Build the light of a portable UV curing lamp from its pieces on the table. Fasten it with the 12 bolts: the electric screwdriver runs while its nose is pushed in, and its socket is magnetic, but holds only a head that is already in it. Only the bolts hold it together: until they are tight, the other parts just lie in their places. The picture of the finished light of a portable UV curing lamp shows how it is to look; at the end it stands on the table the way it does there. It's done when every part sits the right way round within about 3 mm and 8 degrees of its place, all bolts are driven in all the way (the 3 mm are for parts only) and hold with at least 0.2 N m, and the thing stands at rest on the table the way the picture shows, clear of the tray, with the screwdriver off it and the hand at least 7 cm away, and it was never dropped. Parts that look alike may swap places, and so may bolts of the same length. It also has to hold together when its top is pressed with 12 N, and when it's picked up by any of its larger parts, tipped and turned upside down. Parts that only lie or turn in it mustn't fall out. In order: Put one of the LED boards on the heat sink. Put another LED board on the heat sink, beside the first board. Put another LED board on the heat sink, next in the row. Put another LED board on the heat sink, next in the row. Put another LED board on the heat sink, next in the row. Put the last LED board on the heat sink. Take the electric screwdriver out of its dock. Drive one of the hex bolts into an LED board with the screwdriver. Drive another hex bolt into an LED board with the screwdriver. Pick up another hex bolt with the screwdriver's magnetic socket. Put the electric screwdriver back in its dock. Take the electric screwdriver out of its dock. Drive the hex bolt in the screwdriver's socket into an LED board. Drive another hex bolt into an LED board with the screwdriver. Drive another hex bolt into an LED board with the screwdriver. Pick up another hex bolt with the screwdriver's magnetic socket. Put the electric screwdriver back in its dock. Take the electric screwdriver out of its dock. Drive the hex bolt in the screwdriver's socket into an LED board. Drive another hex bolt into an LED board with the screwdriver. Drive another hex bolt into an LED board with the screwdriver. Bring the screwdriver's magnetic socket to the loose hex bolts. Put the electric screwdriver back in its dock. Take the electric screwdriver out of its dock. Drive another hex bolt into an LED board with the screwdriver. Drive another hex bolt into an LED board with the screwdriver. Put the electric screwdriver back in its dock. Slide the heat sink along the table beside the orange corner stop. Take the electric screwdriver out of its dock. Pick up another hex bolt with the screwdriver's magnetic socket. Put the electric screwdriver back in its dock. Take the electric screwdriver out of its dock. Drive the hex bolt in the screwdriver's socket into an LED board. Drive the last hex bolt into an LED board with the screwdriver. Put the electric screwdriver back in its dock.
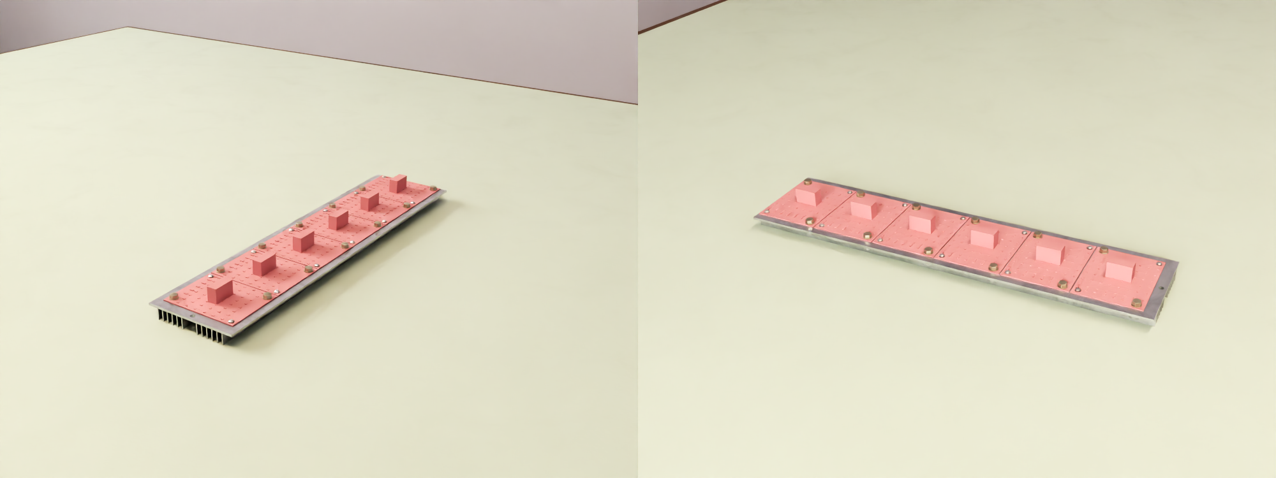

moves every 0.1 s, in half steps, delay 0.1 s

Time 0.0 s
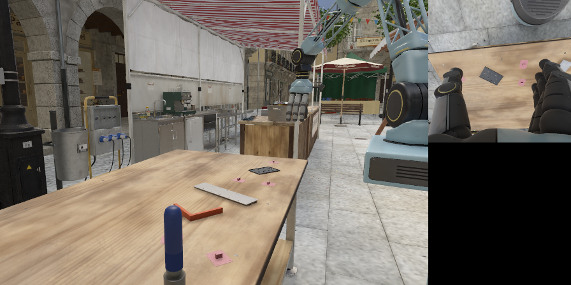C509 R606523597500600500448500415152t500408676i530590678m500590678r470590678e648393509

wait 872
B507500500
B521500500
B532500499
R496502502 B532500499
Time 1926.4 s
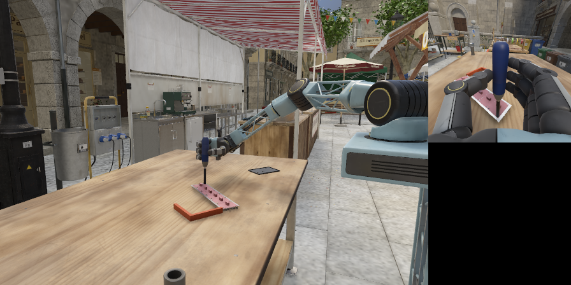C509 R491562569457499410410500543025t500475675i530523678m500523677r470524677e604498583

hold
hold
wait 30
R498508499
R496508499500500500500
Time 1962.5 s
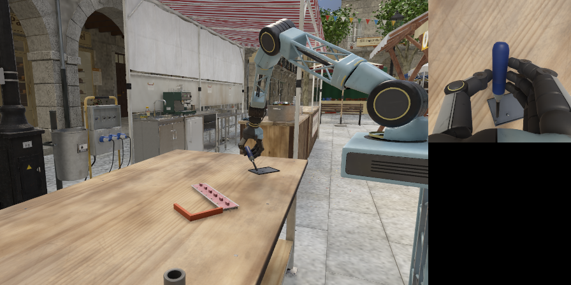C509 R553581658494592539599500516025t500475675i530523678m500523677r470523678e564443543

R504500491
R506502487498504499500
R510504485
R506508487499504502500
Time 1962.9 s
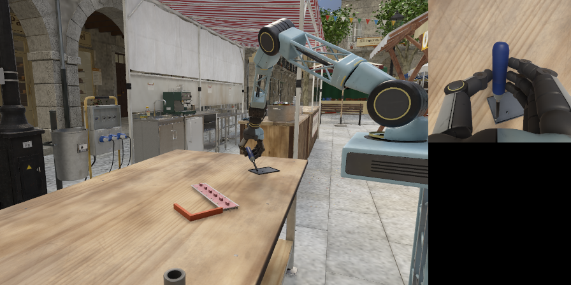C509 R554582656495592538599499514025t500475675i530523678m500523677r470523678e563443542

R502510489
R502506489
R500502488
R499498490500498500500
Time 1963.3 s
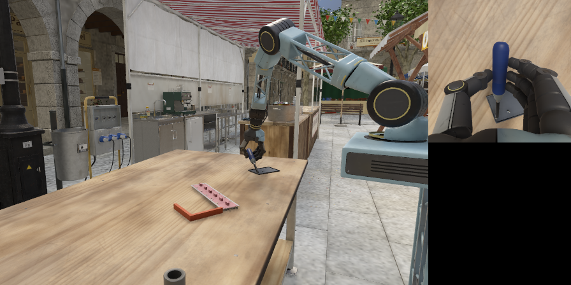C509 R555584654495593538599500513025t500475675i530523678m500523677r470523677e563442542

R498498492
R496498492500496500500
R494500491
R496500492501496498500
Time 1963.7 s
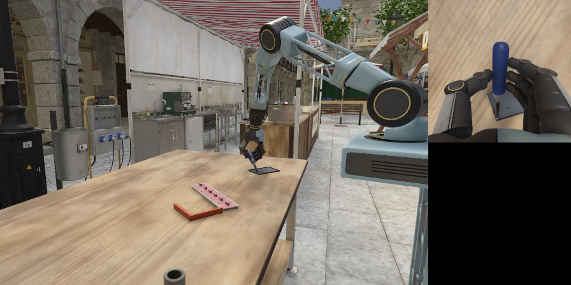C509 R554584652494593537599500515025t500475675i530523678m500523677r470523677e564441542

R496502492
hold
R502502494
R501502491
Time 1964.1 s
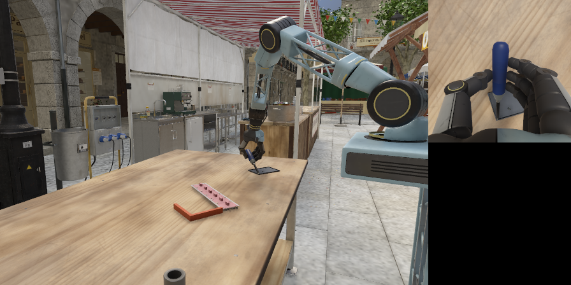C509 R553584651494592538599499517025t500475675i530523678m500523677r470523677e563441541

R501504491
R499504490
R499504490
hold
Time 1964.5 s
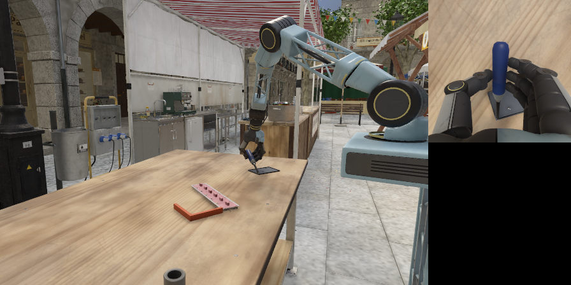C509 R554584651494592538599499516025t500475675i530523678m500523677r470523677e564440541

R501504491i500486495
hold
hold
hold
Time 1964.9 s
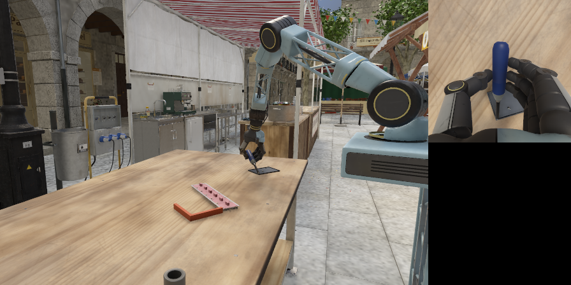C509 R554584650494592538599499516025t500475675i530523678m500523677r470523677e564440541

hold
R499502494
hold
hold
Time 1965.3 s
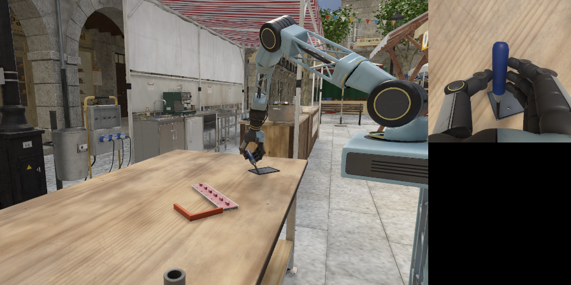C509 R554584650494592538599499517025t500475675i530523678m500523677r470523677e564440541

hold
hold
R498500496
R498500499
R498496503
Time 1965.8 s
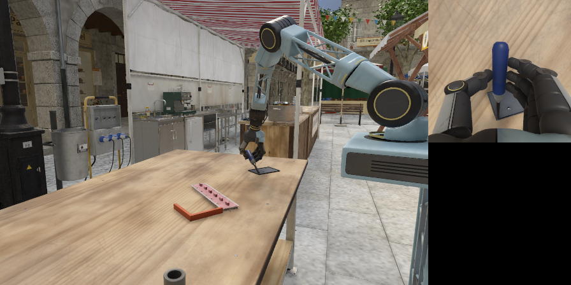C509 R554584650494592538599499517025t500475675i530523678m500523677r470524677e564440541

R499490509
R495484518
R495482523
R497486519
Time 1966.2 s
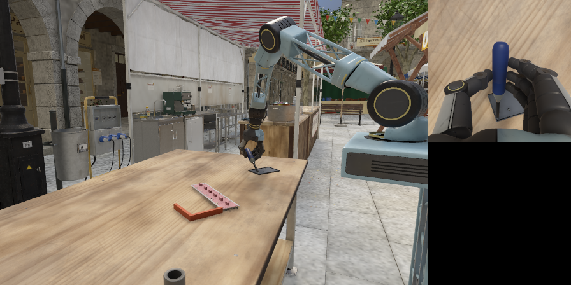C509 R553582653494592538599499517025t500475675i530523678m500523677r470523678e563441541

R498488513
R500492507
hold
R500498500
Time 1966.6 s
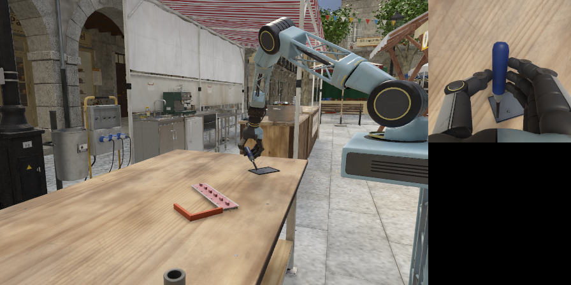C509 R553581656494592538599499516025t500475675i530523678m500523677r470523678e563442542

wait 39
Rr500485494
hold
hold
Rm500489497
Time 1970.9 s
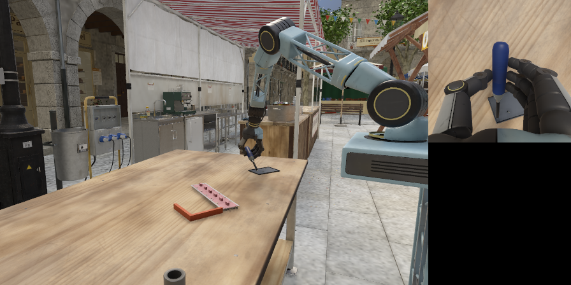C509 R553581656494592538599499516025t500475675i530523678m500523677r470523677e563442542

hold
hold
hold
hold
hold
Rm500488496
hold
hold
hold
hold
hold
hold
hold
hold
hold
Rr500485495
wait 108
Ri500486495
hold
hold
hold
hold
hold
hold
hold
hold
hold
hold
hold
hold
hold
hold
hold
hold
hold
hold
hold
hold
hold
hold
hold
hold
hold
hold
hold
hold
hold
hold
hold
hold
hold
hold
hold
hold
hold
hold
hold
Rt500524491
hold
hold
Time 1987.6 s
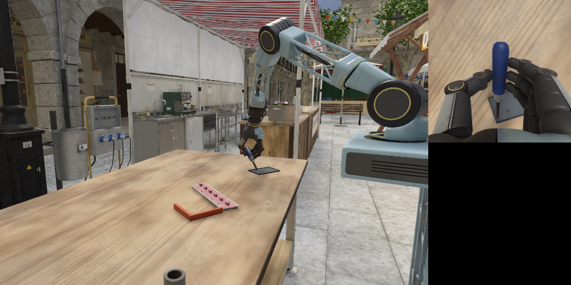C509 R553581656494592538599499516025t500475675i530523678m500523678r470523677e563442542

hold
Rt500524490
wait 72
R498496499
R495492497
R488484492500496500500
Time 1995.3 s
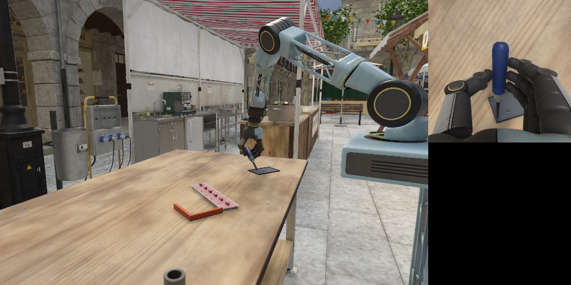C509 R552581656494592538599499516025t500474676i530523678m500523678r470523677e563442542

R477476485500490500500
R457468471503480499500
R436464458504472501500
R426458449506464502500
